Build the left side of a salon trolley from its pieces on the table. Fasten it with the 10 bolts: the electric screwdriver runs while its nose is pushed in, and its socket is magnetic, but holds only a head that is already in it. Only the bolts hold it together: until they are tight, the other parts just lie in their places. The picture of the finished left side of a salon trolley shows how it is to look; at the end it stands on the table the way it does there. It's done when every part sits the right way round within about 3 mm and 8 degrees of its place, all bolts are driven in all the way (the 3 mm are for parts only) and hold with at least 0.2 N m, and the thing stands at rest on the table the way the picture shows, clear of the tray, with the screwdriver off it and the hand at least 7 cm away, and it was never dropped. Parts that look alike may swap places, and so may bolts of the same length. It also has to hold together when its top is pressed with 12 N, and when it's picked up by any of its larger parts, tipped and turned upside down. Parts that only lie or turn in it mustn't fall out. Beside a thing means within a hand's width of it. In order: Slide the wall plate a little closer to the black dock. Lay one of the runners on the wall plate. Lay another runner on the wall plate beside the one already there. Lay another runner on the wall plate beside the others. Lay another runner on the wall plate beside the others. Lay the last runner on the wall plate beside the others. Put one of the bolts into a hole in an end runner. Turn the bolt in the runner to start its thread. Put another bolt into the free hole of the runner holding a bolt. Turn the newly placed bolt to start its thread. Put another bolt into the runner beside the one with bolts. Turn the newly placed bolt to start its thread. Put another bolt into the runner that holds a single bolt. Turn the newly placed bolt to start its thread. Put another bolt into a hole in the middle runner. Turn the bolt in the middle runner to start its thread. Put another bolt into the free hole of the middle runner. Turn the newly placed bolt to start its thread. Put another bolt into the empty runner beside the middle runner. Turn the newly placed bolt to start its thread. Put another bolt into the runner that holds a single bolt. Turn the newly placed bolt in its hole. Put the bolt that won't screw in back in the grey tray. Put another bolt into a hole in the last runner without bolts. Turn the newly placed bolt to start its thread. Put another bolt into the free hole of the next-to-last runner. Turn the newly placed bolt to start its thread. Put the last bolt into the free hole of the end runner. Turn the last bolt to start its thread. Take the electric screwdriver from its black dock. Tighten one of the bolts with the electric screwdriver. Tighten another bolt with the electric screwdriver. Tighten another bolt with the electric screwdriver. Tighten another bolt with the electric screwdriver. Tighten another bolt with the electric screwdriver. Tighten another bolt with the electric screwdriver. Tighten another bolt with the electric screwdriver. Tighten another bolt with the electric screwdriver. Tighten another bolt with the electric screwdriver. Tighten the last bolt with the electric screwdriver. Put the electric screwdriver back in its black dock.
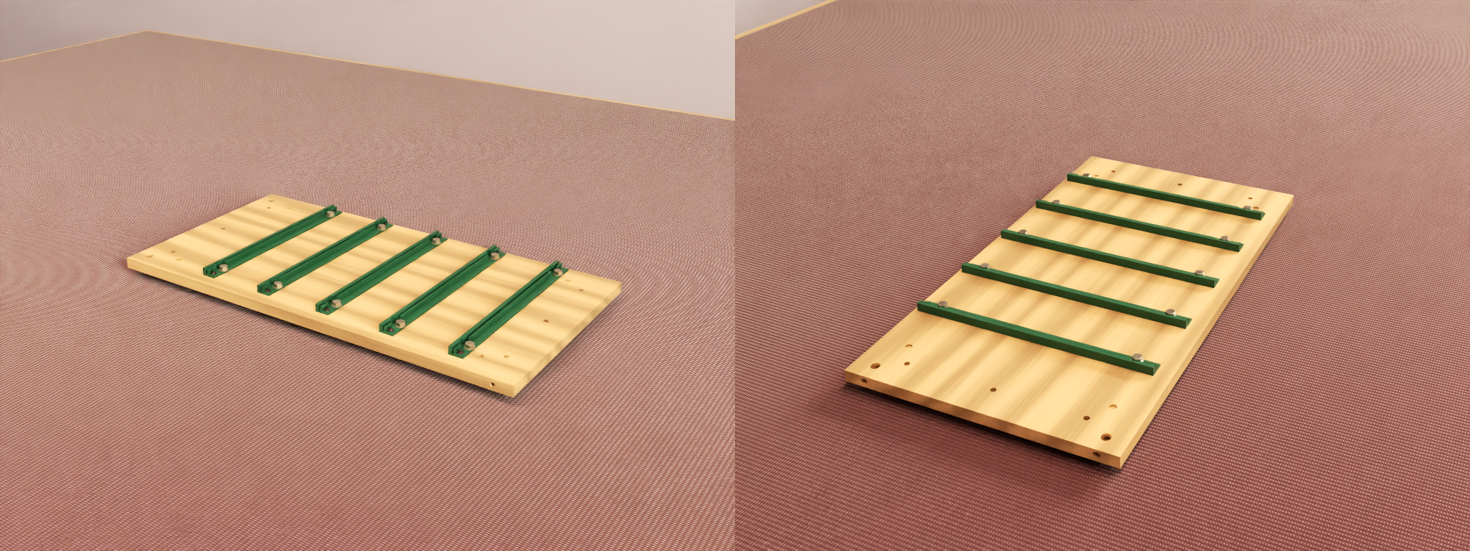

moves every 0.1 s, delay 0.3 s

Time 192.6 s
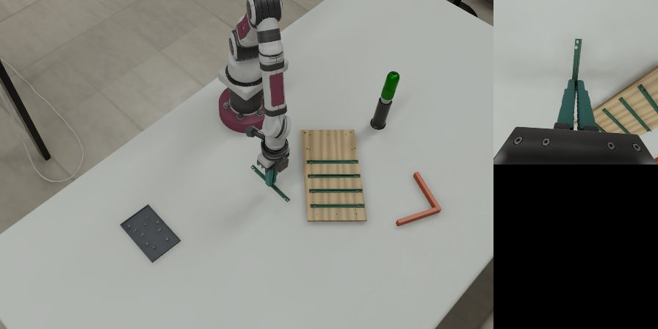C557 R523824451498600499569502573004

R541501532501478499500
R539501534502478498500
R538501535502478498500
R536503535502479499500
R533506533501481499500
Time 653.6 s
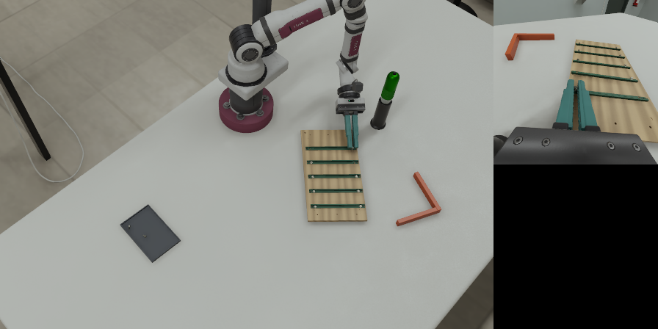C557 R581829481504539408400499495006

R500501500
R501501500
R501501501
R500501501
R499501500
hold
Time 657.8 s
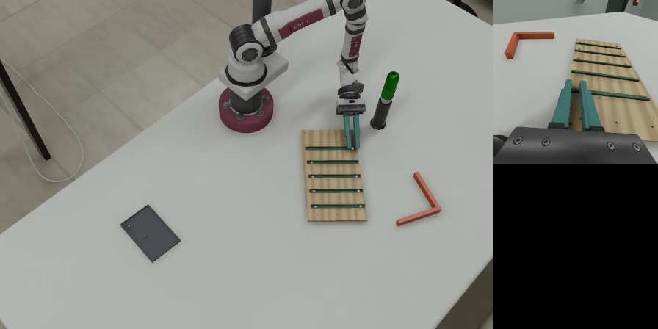C557 R581829481504540408400499495013

R498493501
R496491502502500504500
R492492505507501511500
R486495507512502519500
R480498510519503526500
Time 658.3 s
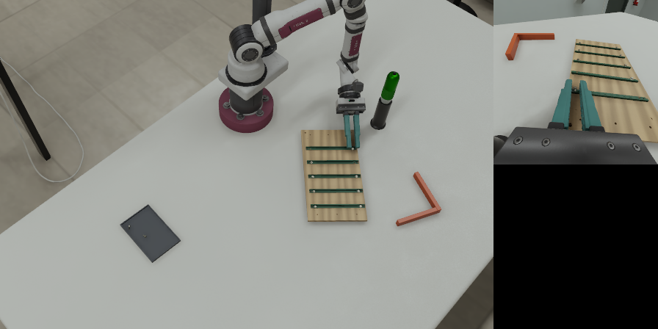C557 R581827482504540408400499495013

R475499512525502531500
R473500514532499529500
R474500514536497525487
R480500512538495517500
R488500509539494510500
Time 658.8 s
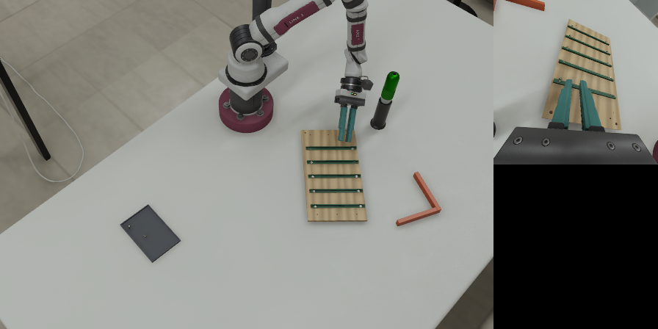C557 R571826486481564425409461490013

R505501500537493500500
R521501492533492492500
R528501489526489486500
R527502489520486484500
R522502491513486486500
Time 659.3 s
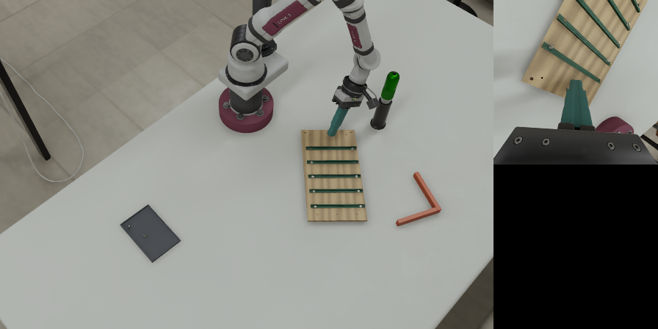C557 R567826490474594476420465452000

R516502492507488489500
R510501495503492493500
R505501498501496496500
hold
R500500500
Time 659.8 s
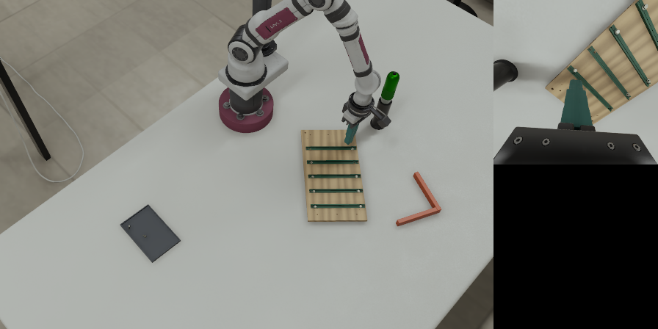C557 R578827485498600499429498430000

hold
hold
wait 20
R501501498
R502504496
R503505495
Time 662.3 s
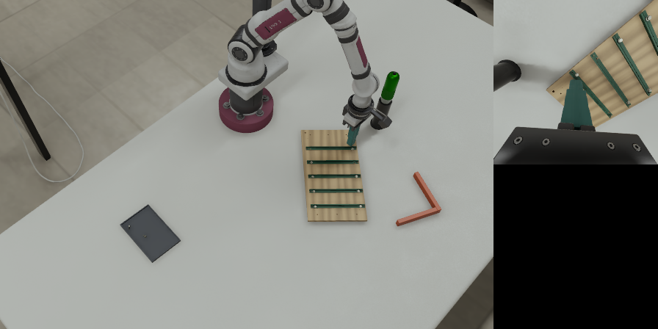C557 R579827484501600499430500429000

R504505495
R504505496
R503504497
R501503498
R500503499
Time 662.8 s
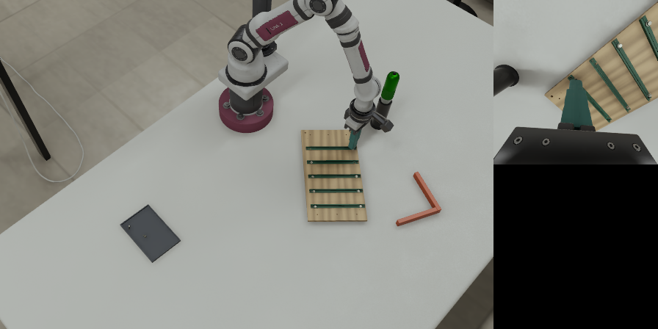C557 R581829482500600500430500429000

hold
hold
R500501501
R500501502
R500501502501507500500
